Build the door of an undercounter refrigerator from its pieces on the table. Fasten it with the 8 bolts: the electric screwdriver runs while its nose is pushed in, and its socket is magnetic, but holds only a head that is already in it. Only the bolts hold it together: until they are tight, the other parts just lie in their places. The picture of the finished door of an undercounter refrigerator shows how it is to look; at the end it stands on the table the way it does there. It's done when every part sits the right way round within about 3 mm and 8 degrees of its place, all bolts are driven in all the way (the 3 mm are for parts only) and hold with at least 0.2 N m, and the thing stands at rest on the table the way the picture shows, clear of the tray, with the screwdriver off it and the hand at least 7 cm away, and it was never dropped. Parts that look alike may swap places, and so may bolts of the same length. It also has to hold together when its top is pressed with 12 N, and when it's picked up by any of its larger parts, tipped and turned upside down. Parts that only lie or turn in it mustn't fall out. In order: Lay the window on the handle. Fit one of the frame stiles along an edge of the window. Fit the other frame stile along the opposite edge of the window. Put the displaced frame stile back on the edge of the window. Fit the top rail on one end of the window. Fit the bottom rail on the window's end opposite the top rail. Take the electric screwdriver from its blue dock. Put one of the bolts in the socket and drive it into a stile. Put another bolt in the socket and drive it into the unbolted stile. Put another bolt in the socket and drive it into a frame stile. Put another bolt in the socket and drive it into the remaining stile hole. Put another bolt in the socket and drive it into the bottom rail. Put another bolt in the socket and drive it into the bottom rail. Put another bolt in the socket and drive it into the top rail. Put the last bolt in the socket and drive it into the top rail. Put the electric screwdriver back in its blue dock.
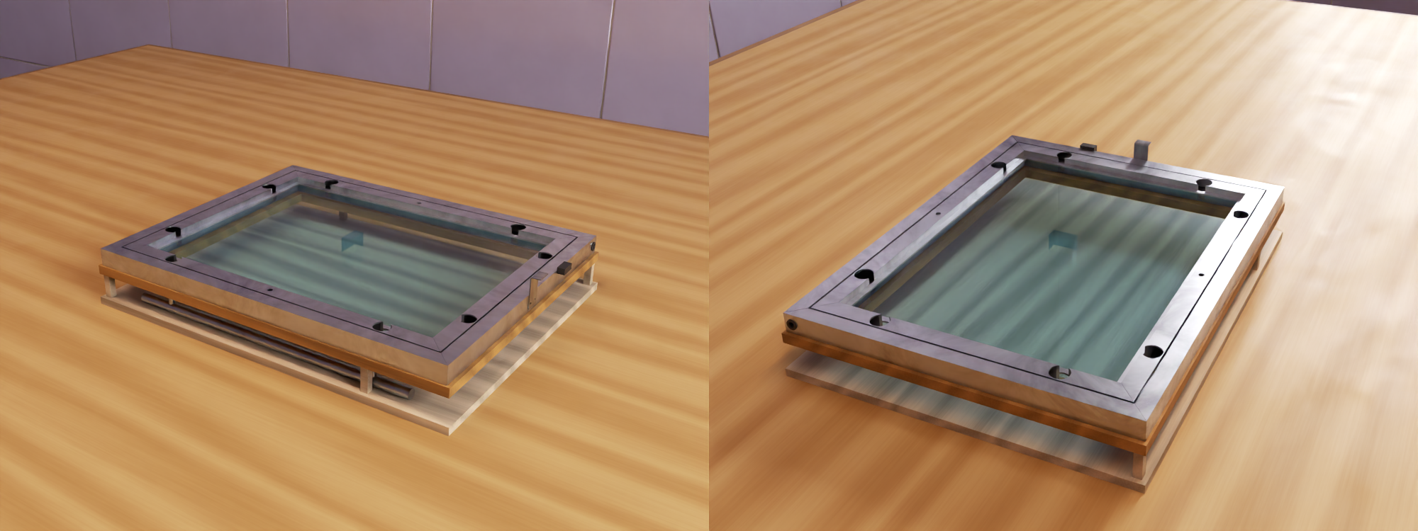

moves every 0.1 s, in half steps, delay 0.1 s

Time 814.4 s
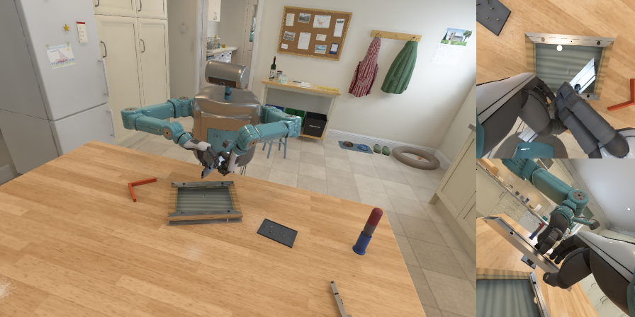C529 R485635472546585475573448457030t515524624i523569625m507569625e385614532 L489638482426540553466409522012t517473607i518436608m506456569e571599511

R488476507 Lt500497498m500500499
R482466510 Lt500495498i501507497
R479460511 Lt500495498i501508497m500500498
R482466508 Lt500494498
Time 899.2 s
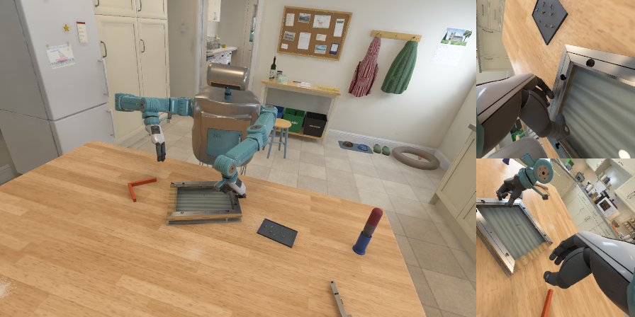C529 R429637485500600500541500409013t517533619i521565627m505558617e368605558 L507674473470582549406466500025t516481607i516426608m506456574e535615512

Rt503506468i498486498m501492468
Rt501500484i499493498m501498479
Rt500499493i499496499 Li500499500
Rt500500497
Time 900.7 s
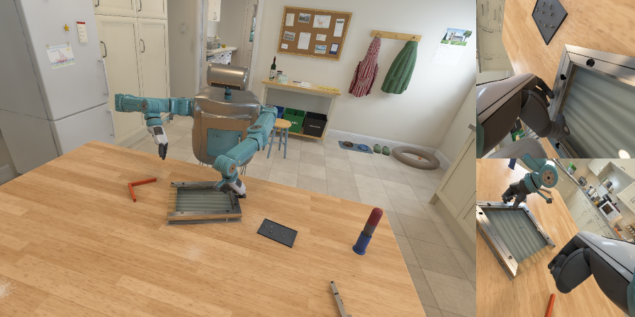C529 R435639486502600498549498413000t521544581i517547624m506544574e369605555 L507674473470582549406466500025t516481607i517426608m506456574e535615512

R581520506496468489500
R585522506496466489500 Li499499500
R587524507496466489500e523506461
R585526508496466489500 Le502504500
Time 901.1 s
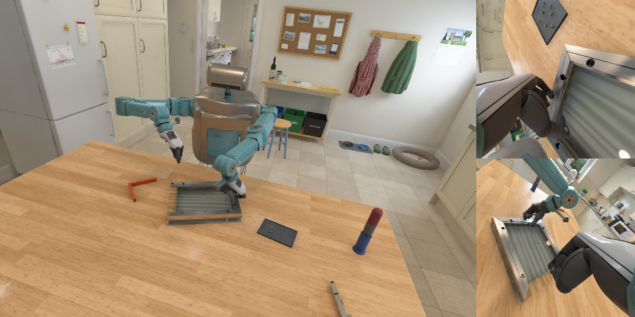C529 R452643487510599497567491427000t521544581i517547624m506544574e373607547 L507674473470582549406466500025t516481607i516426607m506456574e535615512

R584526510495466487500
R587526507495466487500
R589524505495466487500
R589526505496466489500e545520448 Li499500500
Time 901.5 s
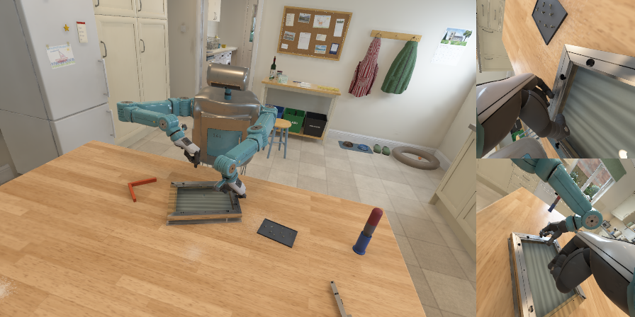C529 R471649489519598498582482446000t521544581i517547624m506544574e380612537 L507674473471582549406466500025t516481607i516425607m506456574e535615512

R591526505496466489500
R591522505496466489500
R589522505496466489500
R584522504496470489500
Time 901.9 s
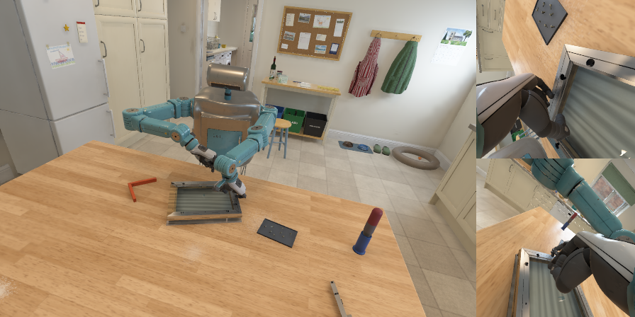C529 R493654491528596501592473472000t521544581i517547624m506544574e392618526 L507674473470582549406466500025t516481607i516425607m506456574e536615512

R578524501496474489500e560534466
R562524496496480493500 Li499500501
R547526493497486495500
R532528488499492496500
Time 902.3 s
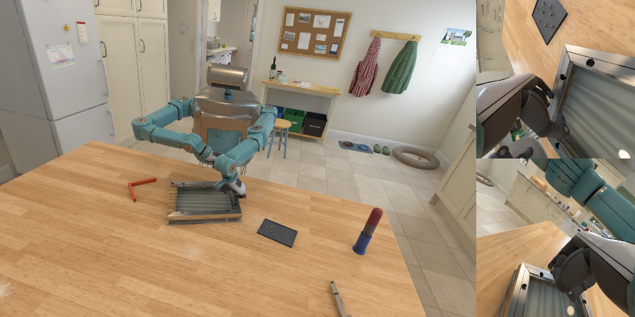C529 R507659490533594504594468487000t521544581i517547624m506544574e404624520 L507674473470582549406466500025t516481607i516426608m506456574e536615512

R524528485
R517526484
R514524487
R510518490 Li499499500
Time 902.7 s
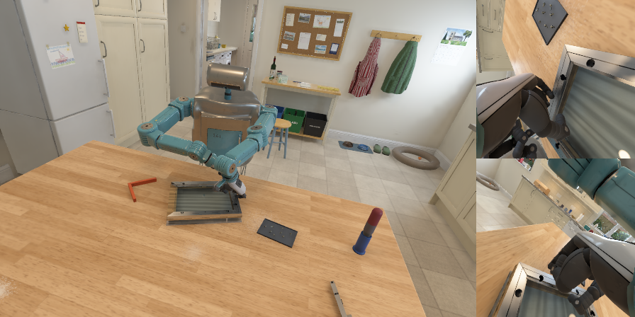C529 R511665487534594505594467489000t521544581i517547624m506544574e409629519 L507674473470582549406466500025t516481607i516426608m506456574e536615512

R507512495
hold
hold
hold
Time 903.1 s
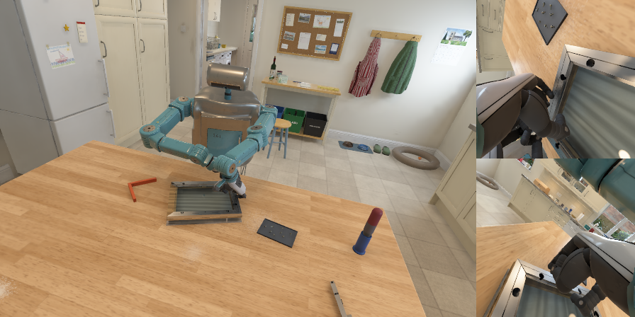C529 R512666486534594504594467488000t521544581i517547624m506544574e410630518 L507674473470582549406466500025t516481607i516426608m506456574e536615512

R500500498
hold
hold
hold
Li499499500
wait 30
Li499500500
hold
hold
hold
hold
hold
hold
hold
hold
hold
hold
hold
hold
hold
hold
R500502500
R500508498
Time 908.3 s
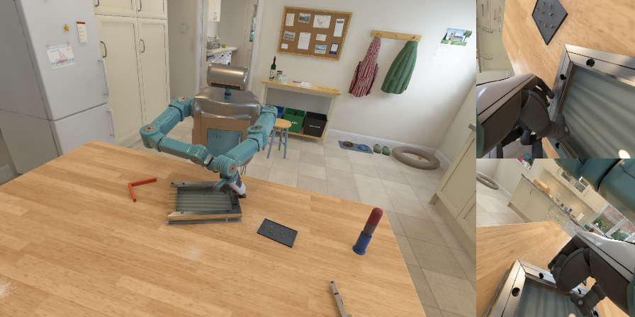C529 R512666486534594504594467488000t521544581i517547624m506544574e410630518 L507674473470582549406466500025t516481607i516426607m506456574e536615512

R499514496
R499518494
R499518496
R498514498
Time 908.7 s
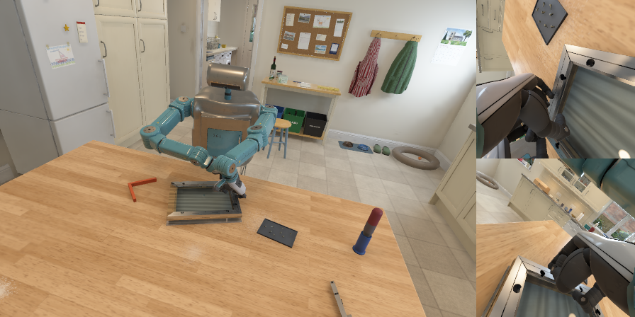C529 R512669485534594504594467488000t521544581i517547624m506544574e411632519 L507674473470582549406466500025t516481607i516426607m506456574e536615512

R498510498
R500506498
Li500500501
R500502500
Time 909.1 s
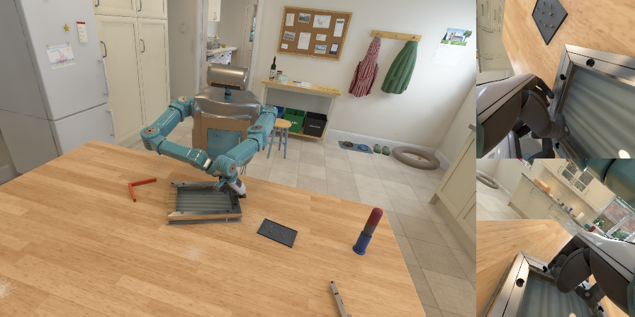C529 R512671485534594504594467488000t521544581i517547624m506544574e411633519 L507674473470582549406466500025t516481607i516426607m506456574e536615512

hold
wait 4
Li499499500
R500504500
R500510500i500502501
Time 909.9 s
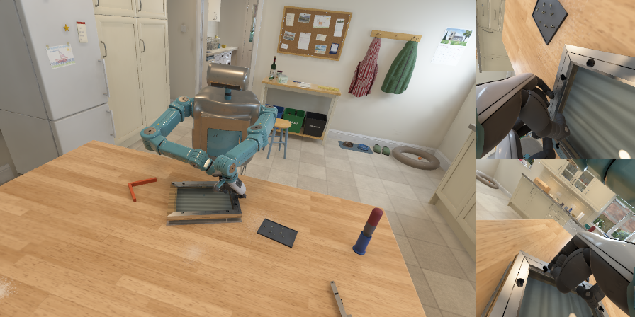C529 R512672485534594504594467488000t521544581i517547624m506544574e411633519 L507674473470582549406466500025t516481607i516426608m506456574e535615512

R500516500
R500520500
R500522500
Li500500499
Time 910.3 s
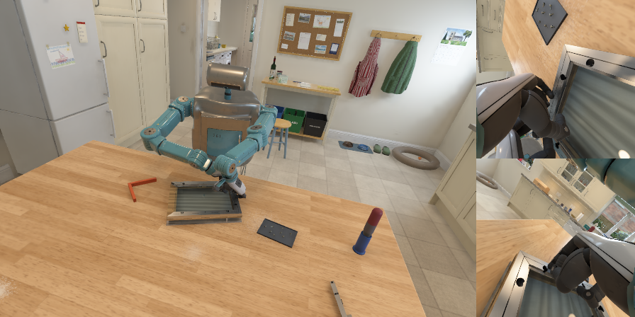C529 R512672485535594504593466488000t521544581i518547624m506544574e411634519 L507674473470582549406466500025t516481607i516425608m506456574e535615512

R500520500
Ri499502501
hold
Ri499503501
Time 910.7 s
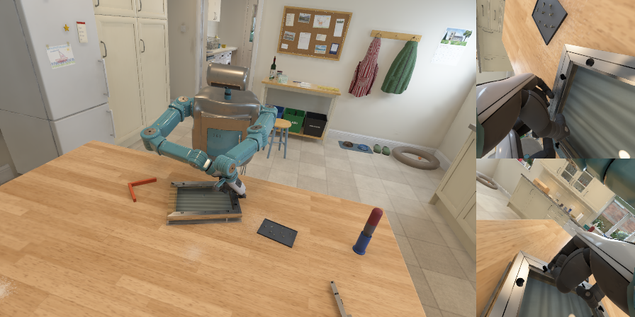C529 R512672485535594504593466488000t521544581i517547624m506544574e411634519 L507674473471582549406466500025t516481607i517425607m506456574e535616512

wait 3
Ri499504501
Li499500500
hold
Ri499505502
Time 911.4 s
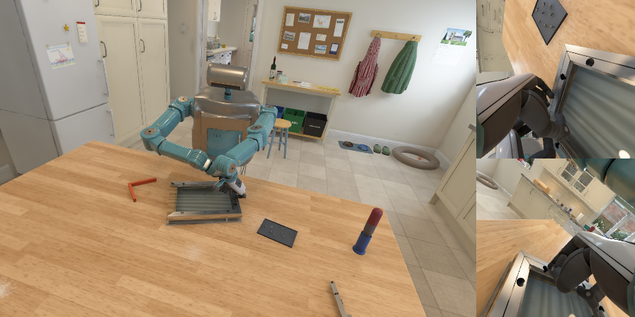C529 R512672485535594504593466488000t521544580i517547624m506544574e411634519 L507674473471582549406466500025t516481607i516425607m506456574e535616512

hold
hold
hold
Ri499503501 L500500500i499501500
L500498498
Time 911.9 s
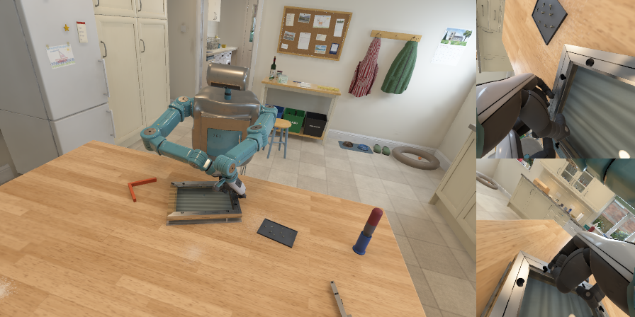C529 R512672485535594504593466488000t521544581i517548624m506544574e411634519 L507674473471582549406466500025t516481607i516425607m506456574e535616512

L500496500
Ri499505501 L500494500
L500494500
Ri499504501 L500492500i500502499
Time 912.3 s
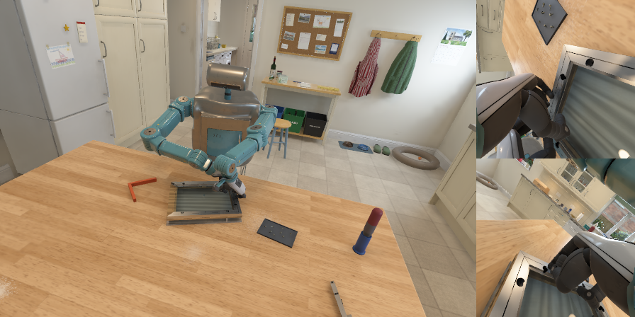C529 R512672485535594504593466488000t521544581i517547624m506544574e411634519 L507673473470582549406465500025t516481607i516424609m506456574e535615512

Ri498508503
Ri499506502 L500496500
Ri499502501 Li500499500
Ri500501501 L502498498i500499500
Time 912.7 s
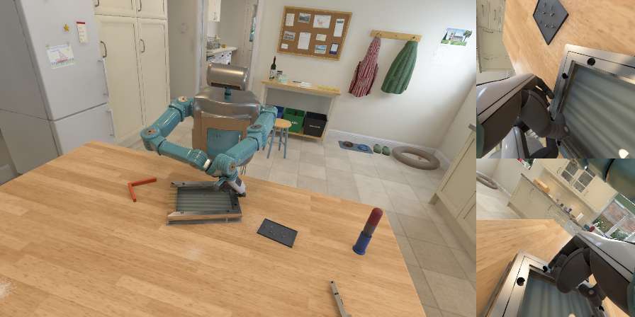C529 R511672485535594504593466488000t521544581i517549625m506544574e411634519 L507672474470582550406466500024t516481607i516426608m506456574e535615512

hold
Ri500501500
R500520502i499500500
Ri499502501
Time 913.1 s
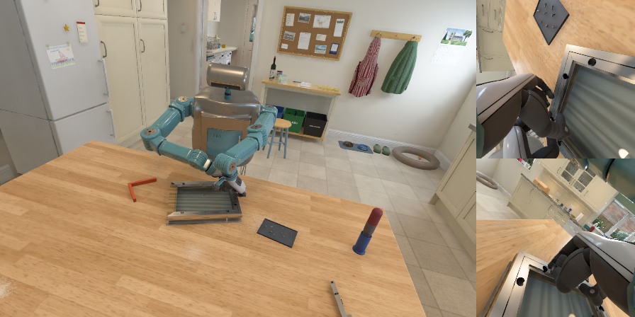C529 R512672485535594504593466488000t521544581i517548625m506544574e411634519 L507672474470582550406466500025t516481607i516425608m506456574e535615512

Ri499503501
Ri500501500
hold
hold
Ri499503501
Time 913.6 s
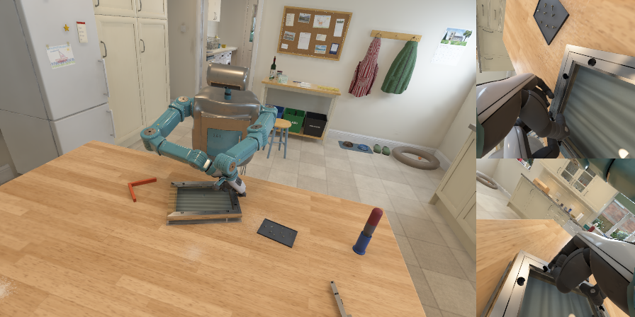C529 R512672485535594504593466488000t521544580i517547624m506544574e411634519 L507672473470582550406466500025t516481607i516425608m506456574e535615512

R500520500
hold
Ri499502501
hold
hold
